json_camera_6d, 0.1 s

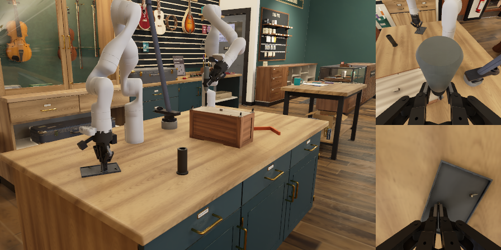R -329 158 1159, -1 97 23, -68 -17 71, 2. L 113 -243 1668, -63 73 -26, -58 -21 79, 30. Camera 464, 1 -97 -24
{"right": {"position": [-0.329, 0.158, 1.159], "rotation": [-0.730, 0.147, -0.667, -0.683, -0.170, 0.710], "gripper": 0.002}, "left": {"position": [0.113, -0.243, 1.668], "rotation": [-0.526, -0.647, -0.552, -0.576, -0.206, 0.791], "gripper": 0.030}}

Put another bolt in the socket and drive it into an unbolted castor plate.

{"right": {"position": [-0.329, 0.160, 1.160], "rotation": [-0.729, 0.148, -0.668, -0.684, -0.172, 0.709], "gripper": 0.000}, "left": {"position": [0.113, -0.242, 1.669], "rotation": [-0.527, -0.646, -0.552, -0.577, -0.205, 0.791], "gripper": 0.000}}
